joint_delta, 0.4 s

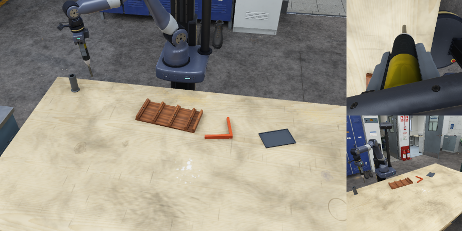R joints 50 38 52 0 94 21, 393 -397 279, -5 6 -100, -94 -33 2, 35. Torso joints 430. Base. Camera 1847 367 1256, -73 -16 -67, -20 98 -2

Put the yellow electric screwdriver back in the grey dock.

R570590330498543346465 B500500500
